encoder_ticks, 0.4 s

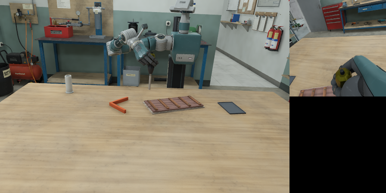R joints 60 75 -40 106 105 -59 43, 532 -225 243, -2 73 -68, 100 -1 -3, 0, tips 14 39 122, 22 47 122, 6 50 123, -10 44 55, -22 42 51. Torso joints 543. Base. Camera 1684 -306 527, -92 2 -38, 1 100 4
2735,2899,1597,3249,3245,1373,2540,0,14,39,122,22,47,122,6,50,123,-10,44,55,-22,42,51,543,0,0,2048

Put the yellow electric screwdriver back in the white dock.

2737,2899,1597,3249,3243,1371,2541,0,12,69,107,19,36,116,4,35,112,-10,42,57,-21,41,51,543,0,0,2048
